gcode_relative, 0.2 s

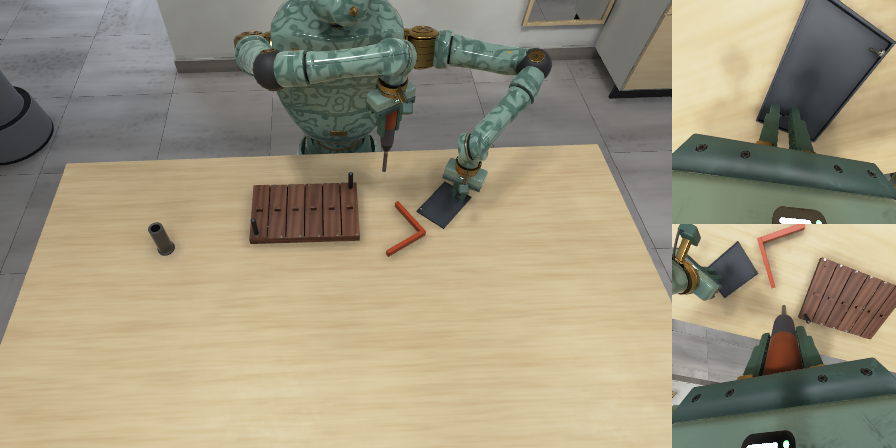R 440 120 297, 1 0 -100, 50 -87 0, 34. L 442 350 15, -1 0 -100, -50 -87 0, 14. Base. Camera 1361 -21 1190, -58 0 -82, 2 100 -1

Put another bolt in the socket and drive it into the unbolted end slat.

T1 G91 G1 X0.0 Y0.0 Z0.0 A0.0 B0.0 C0.0 S0.0
T2 G91 G1 X0.1 Y-0.2 Z-0.5 A0.0 B0.0 C0.0 S22.7
